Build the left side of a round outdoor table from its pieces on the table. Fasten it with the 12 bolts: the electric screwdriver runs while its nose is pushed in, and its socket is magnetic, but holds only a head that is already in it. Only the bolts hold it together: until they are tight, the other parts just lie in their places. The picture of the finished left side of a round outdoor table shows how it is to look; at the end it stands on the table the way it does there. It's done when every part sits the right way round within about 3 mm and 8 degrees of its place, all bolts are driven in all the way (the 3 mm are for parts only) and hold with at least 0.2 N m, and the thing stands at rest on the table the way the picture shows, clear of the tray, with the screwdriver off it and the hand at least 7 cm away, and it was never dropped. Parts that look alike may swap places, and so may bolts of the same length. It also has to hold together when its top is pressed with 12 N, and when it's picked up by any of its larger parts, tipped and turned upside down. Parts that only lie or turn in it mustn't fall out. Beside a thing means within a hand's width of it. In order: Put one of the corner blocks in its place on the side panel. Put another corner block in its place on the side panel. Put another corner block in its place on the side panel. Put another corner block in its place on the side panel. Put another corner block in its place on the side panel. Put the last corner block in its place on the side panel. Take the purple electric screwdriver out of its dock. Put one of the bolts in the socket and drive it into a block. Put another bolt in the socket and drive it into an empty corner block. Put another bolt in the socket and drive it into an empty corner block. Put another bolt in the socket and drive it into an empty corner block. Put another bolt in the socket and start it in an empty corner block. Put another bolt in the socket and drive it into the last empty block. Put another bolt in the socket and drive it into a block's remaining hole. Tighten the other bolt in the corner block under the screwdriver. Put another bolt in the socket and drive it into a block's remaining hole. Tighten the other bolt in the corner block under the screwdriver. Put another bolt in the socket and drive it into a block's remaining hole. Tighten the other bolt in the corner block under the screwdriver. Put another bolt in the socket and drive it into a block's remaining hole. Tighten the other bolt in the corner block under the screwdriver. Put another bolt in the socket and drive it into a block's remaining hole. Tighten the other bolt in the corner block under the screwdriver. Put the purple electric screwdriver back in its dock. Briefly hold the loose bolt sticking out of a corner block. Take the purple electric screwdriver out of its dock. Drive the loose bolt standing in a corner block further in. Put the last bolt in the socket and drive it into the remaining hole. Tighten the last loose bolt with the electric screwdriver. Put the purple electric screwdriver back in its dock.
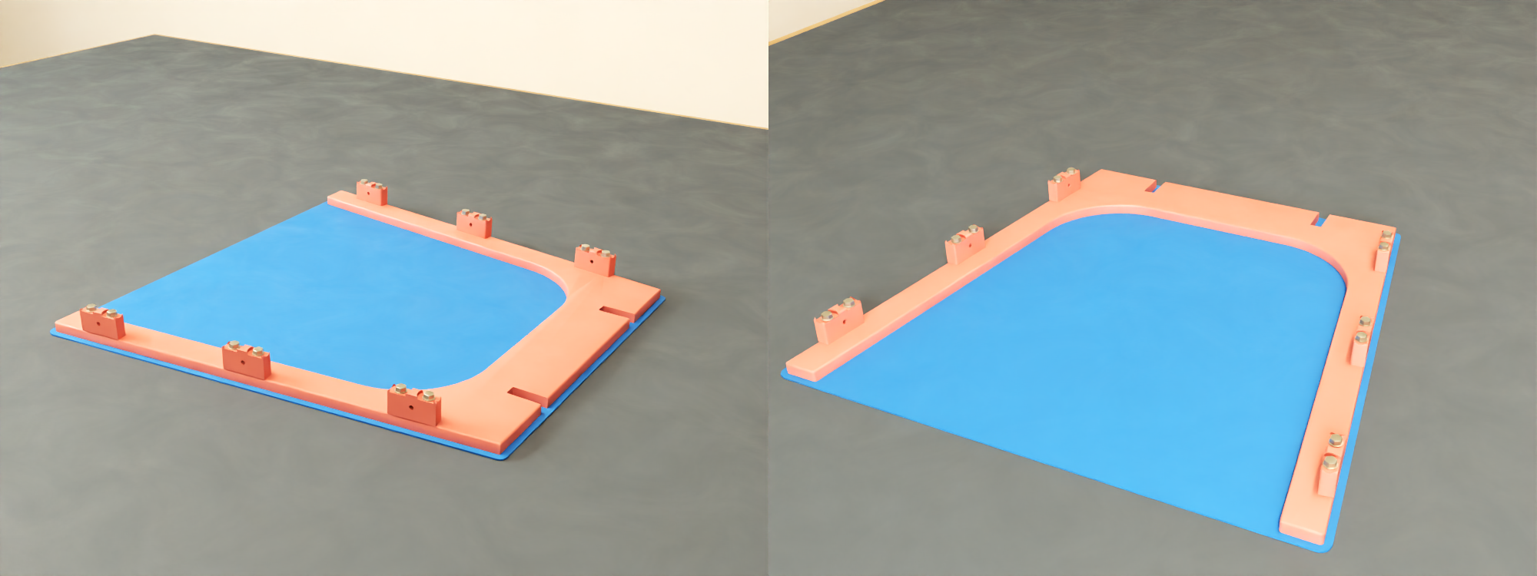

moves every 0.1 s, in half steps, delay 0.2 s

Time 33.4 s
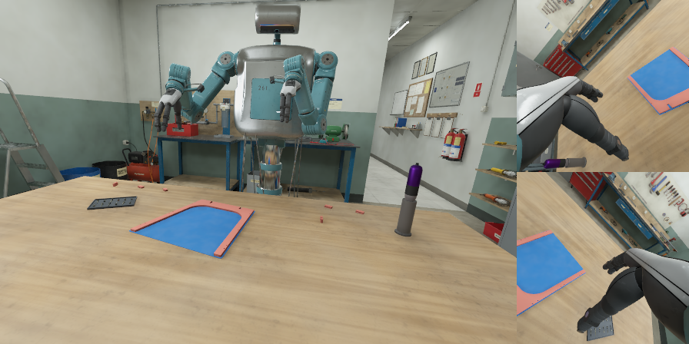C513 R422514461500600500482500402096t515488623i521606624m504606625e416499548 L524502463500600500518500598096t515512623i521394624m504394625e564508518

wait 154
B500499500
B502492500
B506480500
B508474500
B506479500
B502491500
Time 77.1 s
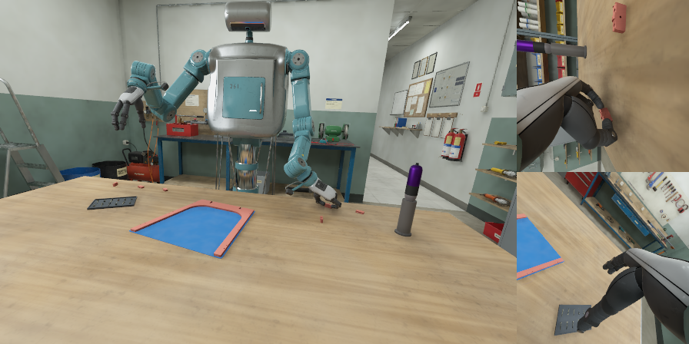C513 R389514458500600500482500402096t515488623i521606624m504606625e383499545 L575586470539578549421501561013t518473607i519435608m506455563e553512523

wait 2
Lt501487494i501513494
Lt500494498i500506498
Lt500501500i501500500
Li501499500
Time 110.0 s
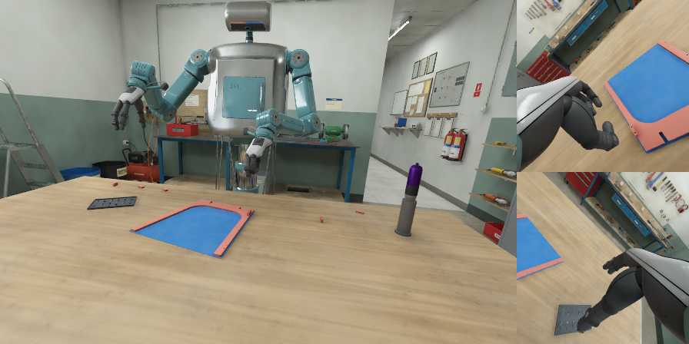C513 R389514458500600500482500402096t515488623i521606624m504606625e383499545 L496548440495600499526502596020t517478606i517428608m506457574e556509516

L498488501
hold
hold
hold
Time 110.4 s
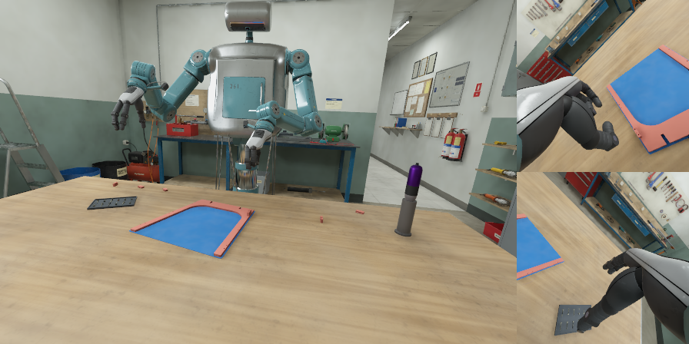C513 R389514458500600500482500402096t515488623i521606624m504606625e383499545 L496544440496600499526502596020t517478606i517428608m506457574e557508514

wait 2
R500504500 L500504496
R500518500e496514502 L500516496e488522508
R500536500e491530500 L501534497e480546515
R500548500e488544499 L500548500e479560516
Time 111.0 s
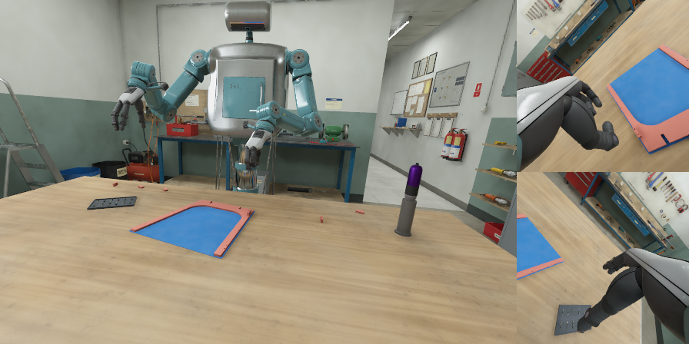C513 R389515458500600500482500402096t515488623i521606624m504606625e383500545 L496546440496600499526502596020t517478606i517428608m506457574e556509515

R500548500e490546498 L499548498e482562513
R500544500e490544498 L500544500e483558512
R500532500e490534498 L500532500e483546512
R500514500 L500514500e484526509
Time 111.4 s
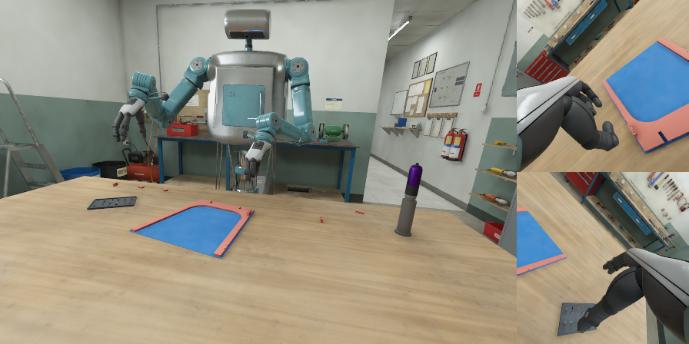C513 R389526458500600500482500402096t515488623i521606624m504606625e381509545 L496556440495600499526502596020t517478606i517428608m506457574e552522518

hold
hold
hold
hold
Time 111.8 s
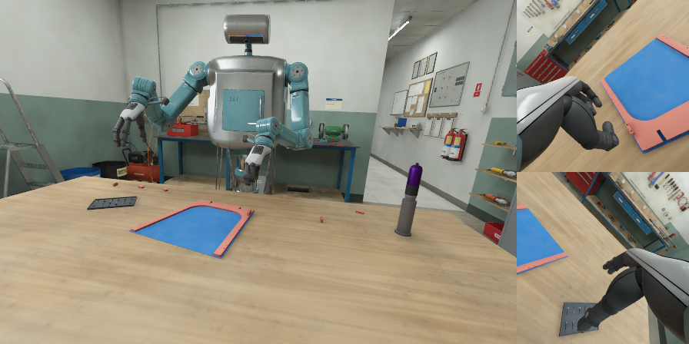C513 R389527458500600500482500402096t515488623i521606624m504606625e380511545 L496558440496600499526502596020t517478606i517428608m506457574e550525519

hold
hold
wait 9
L510502502499498503500
L521504504498496505500e524500514
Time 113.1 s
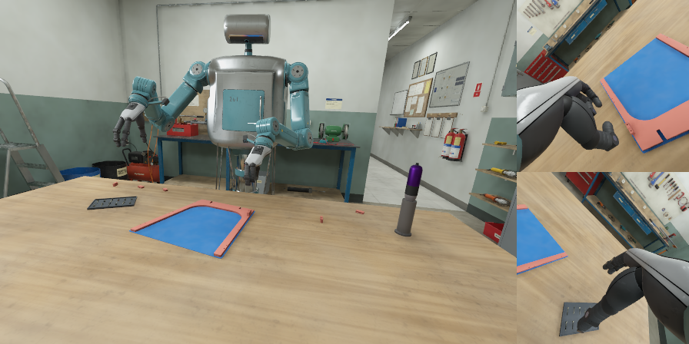C513 R389528458500600500482500402096t515488623i521606624m504606625e380511545 L496558440496600499526502596020t517478606i517428608m506457574e550525519

L543506509497490508500
L563508514495484513500
L581512519495480518500
L593514522494476520500
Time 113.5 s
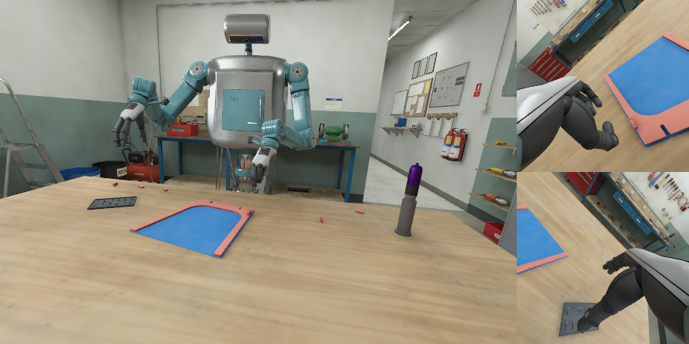C513 R389528458500600500482500402096t515488623i521606624m504606625e380511545 L505559441489599496519506598020t517478606i517428608m506457574e557526525

L598516524493474523500
L596518523493474523500
L597518522492474521500
L599518522492472521500
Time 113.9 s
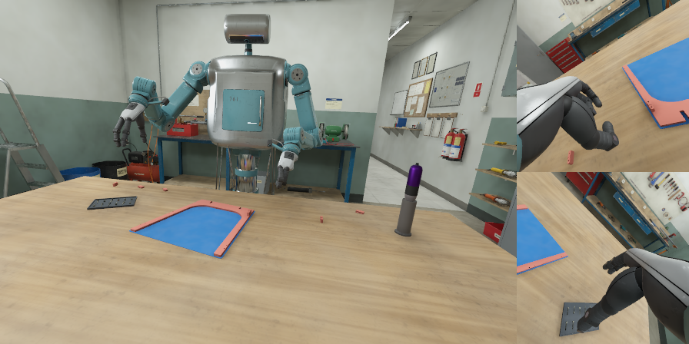C513 R389527458500600500482500402096t515488623i521606624m504606625e380511545 L524562446475596488499512599020t517478606i517428608m506457574e569524541

L602520523493472523500
L603524524493474523500
L603524524493474523500
L601520525494474522500
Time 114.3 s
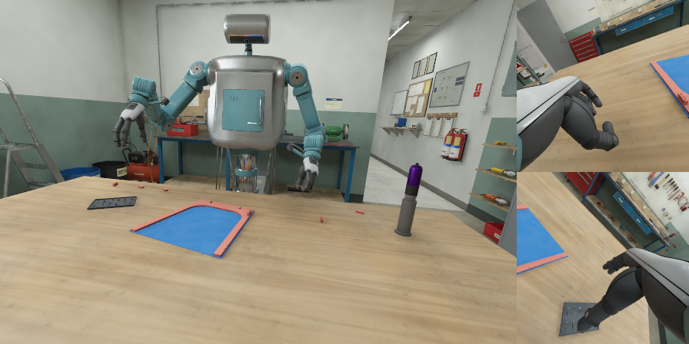C513 R389528458500600500482500402096t515488623i521606624m504606625e380511545 L546566450462590476478516596020t517478606i517428608m506457574e577519555

L601518525494474520500
L598518524492472521500
L600518523493472523500
L599520522493474523500
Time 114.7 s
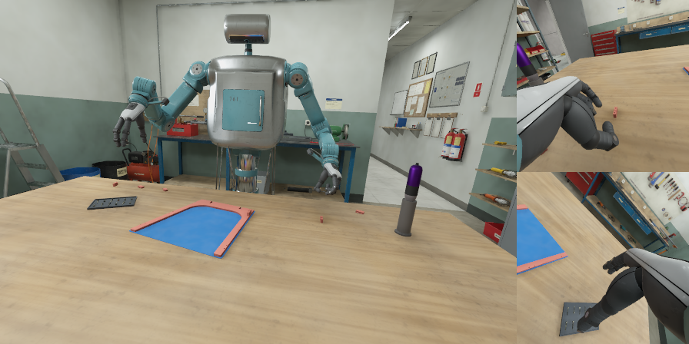C513 R389528458500600500482500402096t515488623i521606624m504606625e380511545 L567570455454581464456515589020t517478606i517428608m506457574e585513563

L602518523492474521500
L600516523492472521500
L598516524494474522500e545462482
L594516524494474522500
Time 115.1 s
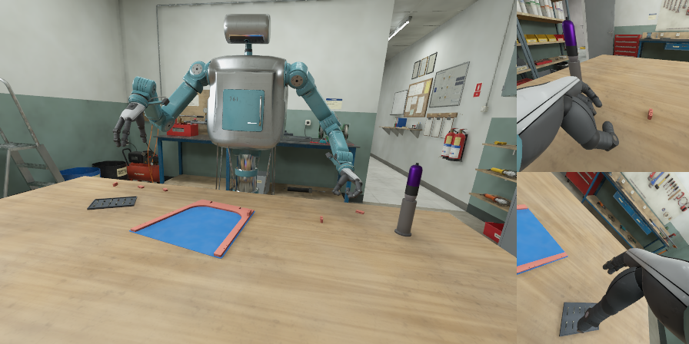C513 R389528458500600500482500402096t515488623i521606624m504606625e380511545 L589573460450570450438511577020t517478606i517428608m506457574e596503562

L583516520494476520500
L572516519494480516500
L553514511496486511500
L536512506499490507500
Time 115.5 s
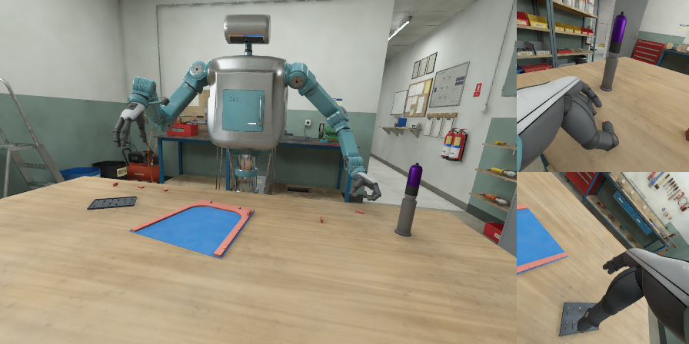C513 R389527458500600500482500402096t515488623i521606624m504606625e380511545 L607576464449560438424503565020t517478606i517428608m506457574e603498557

L519506503500494504500
hold
hold
hold
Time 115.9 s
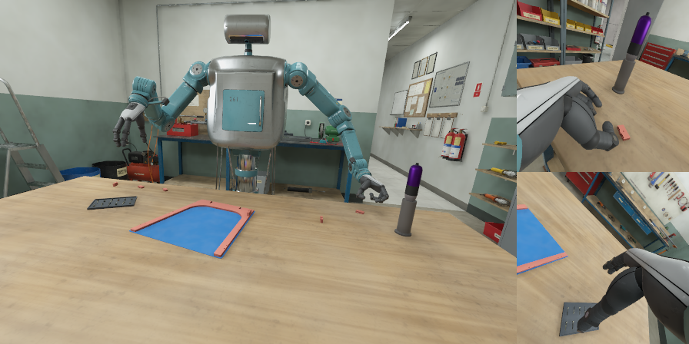C513 R389528458500600500482500402096t515488623i521606624m504606625e380511545 L612577465450557435421501562020t517478606i517428608m506457574e603498554

L500502500
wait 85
L497500497
L490504493
L481508487
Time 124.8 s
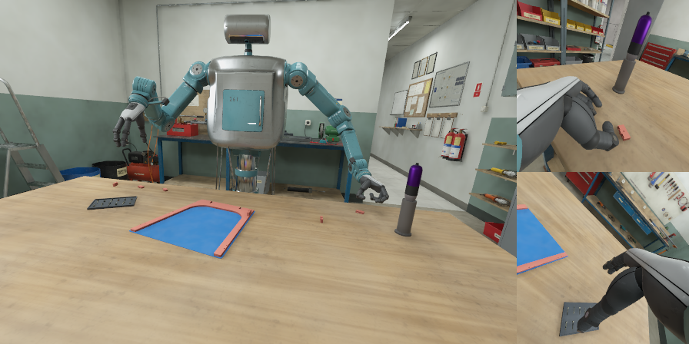C513 R389528458500600500482500402096t515488623i521606624m504606625e380511545 L612578465450558435421501562020t517478606i517428608m506457574e603498554

L473512484500502500500
L466516478
L466522478500502500500
L471524480500502500500
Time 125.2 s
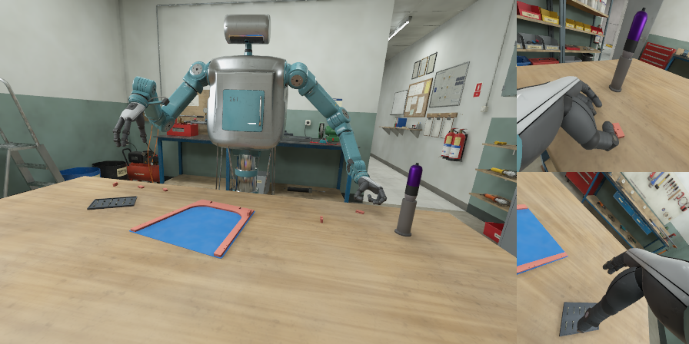C513 R389528458500600500482500402096t515488623i521606624m504606625e380511545 L608580462450557436422501562020t517478606i517428608m506457574e600502553

L478522486
L486518493
L493514499
L498508501
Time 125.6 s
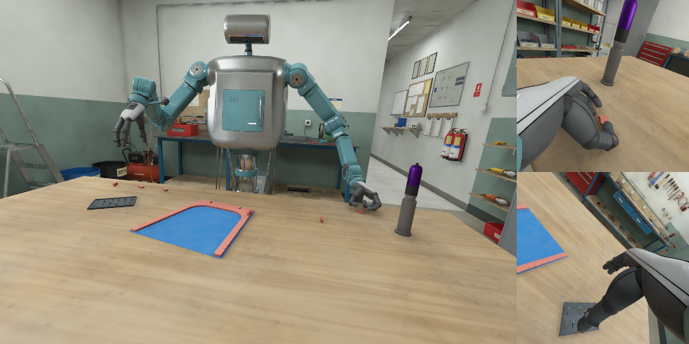C513 R389528458500600500482500402096t515488623i521606624m504606625e380511545 L602584458449557436422501563020t517478606i517428608m506457574e597506550

hold
hold
hold
hold
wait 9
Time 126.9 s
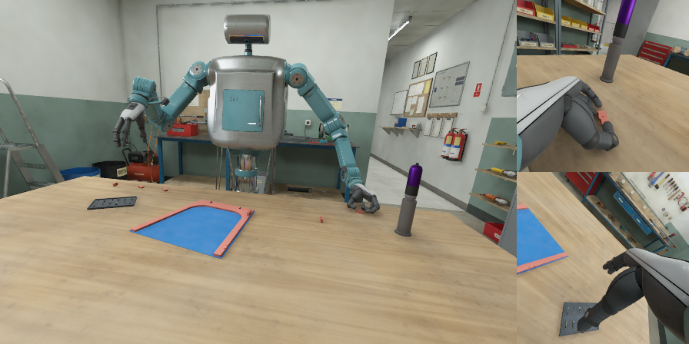C513 R389528458500600500482500402096t515488623i521606624m504606625e380511545 L601586458449557436422501563020t517478606i517428608m506457574e596507549

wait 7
L500502500
L500506500500502500500
L500508500
L500508500
L501508502
L499508503
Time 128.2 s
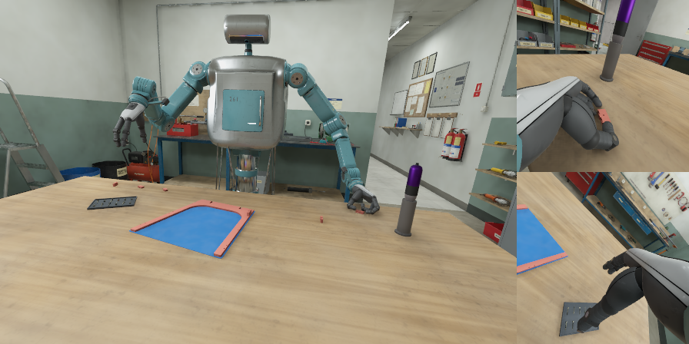C513 R389528458500600500482500402096t515488623i521606624m504606625e380511545 L601587458448557436423501564020t517478606i517428608m506457574e596507548

L500500500
hold
hold
hold
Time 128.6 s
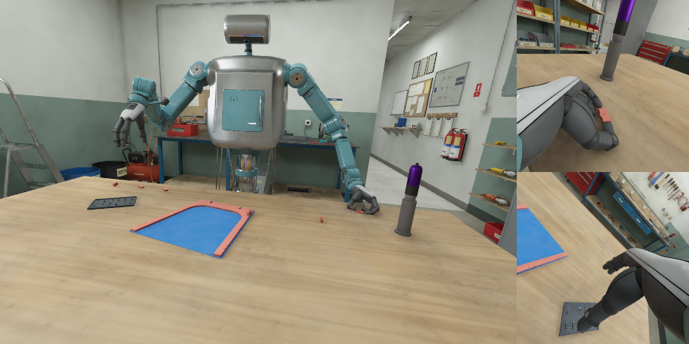C513 R389528458500600500482500402096t515488623i521606624m504606625e380511545 L602587458449558436423501564020t517478606i517428608m506457574e596507548

hold
Lm500500501
hold
Lt500498500i500502500
Lt501495500i501505500
hold
Li500505500
Lt500498500i501505500
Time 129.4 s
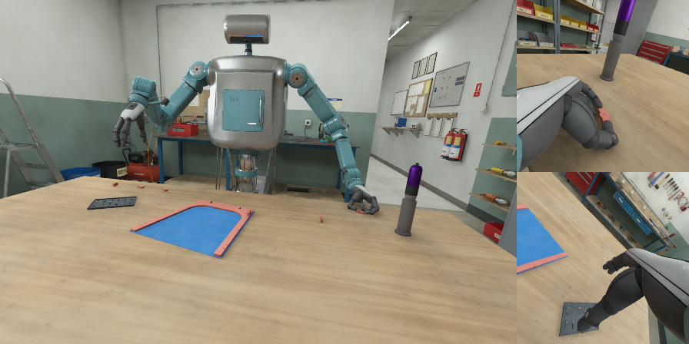C513 R389528458500600500482500402096t515488623i521606624m504606625e380511545 L602587458448557436423501564015t517474606i517432608m506457575e596507548

Lt499502499i500502499m500500499
Lt499496498i501506497m500500497
L498502501t501490496i502510495
Lt501487495i502511494m500500497
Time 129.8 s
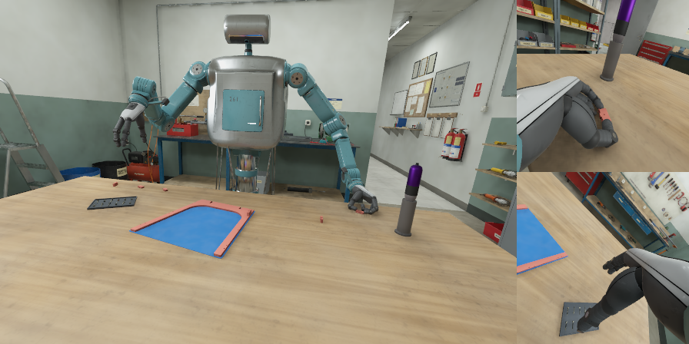C513 R389528458500600500482500402096t515488623i521606624m504606625e380511545 L602587458448557436423501564014t517475606i518435607m506457574e596507548

Lt501486495i502514494m500500497
L500502500t501485494m500500497
Lm500500497
Lm500500497
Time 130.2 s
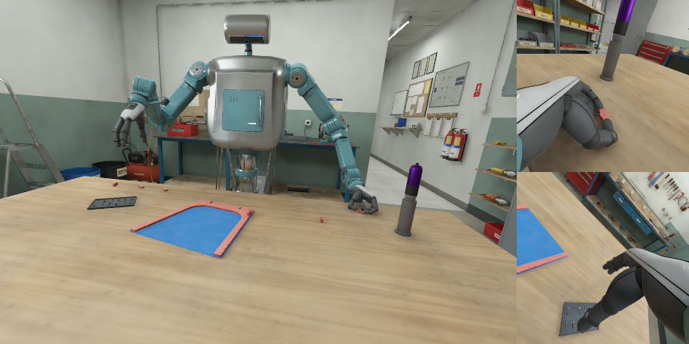C513 R389528458500600500482500402096t515488623i521606624m504606625e380511545 L602587458448557436423501564013t518474607i517435608m506457570e596507548

Lm500500497
Lm500500497
Lm500500497
Lt500485493m500500497
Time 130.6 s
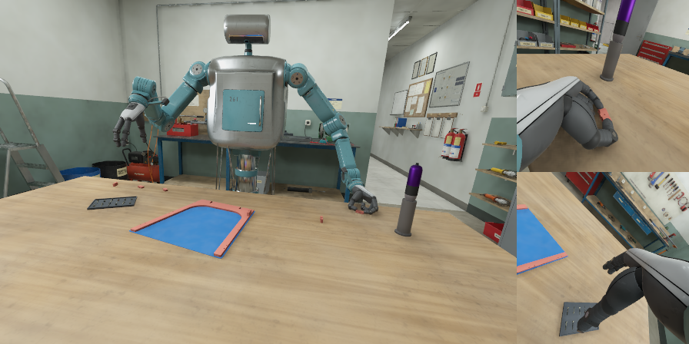C513 R389528458500600500482500402096t515488623i521606624m504606625e380511545 L602587458448557436423501564013t518474607i517435608m506456566e596507548

Lm500499498
hold
L500502500m500499499
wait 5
L500500500
L498498501502500499500
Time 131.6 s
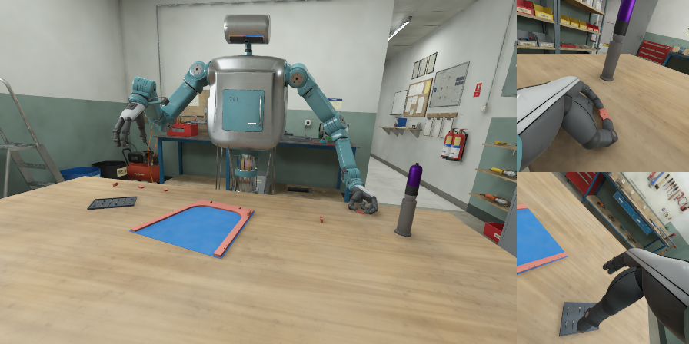C513 R389528458500600500482500402096t515488623i521606624m504606625e380511545 L602587458448557436423501564014t518474607i517435608m506455563e596507548

L498494501505500496500
L499492498511500491500
L498490496516500486500i503515493
L498488496521500482500
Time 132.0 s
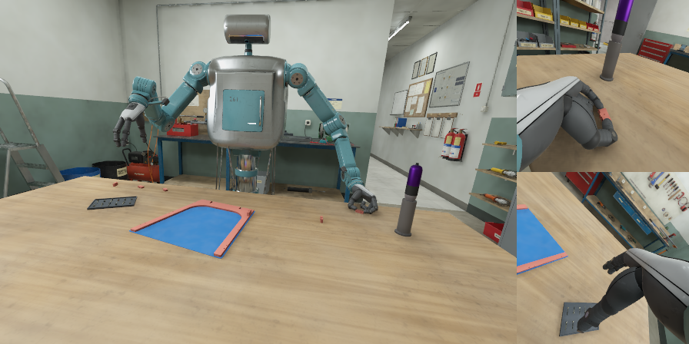C513 R389528458500600500482500402096t515488623i521606624m504606625e380511545 L601587458451562439423501564013t518473607i517434608m506455563e596507551

L499488498526500480500
L500490500529500476500e434544529
L500494500529500476500
L500496500529498476500
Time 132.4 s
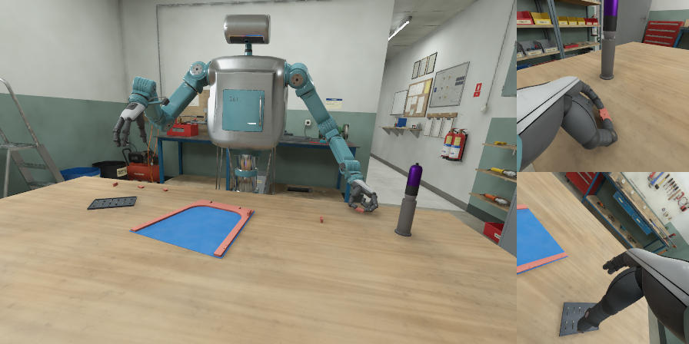C513 R389528458500600500482500402096t515488623i521606624m504606625e380511545 L601585458461578452423501564013t518473607i518434608m506455563e586513558

L499496498531498475500
L497496497531498475500
L498496496529500476500
L498498496529500476500
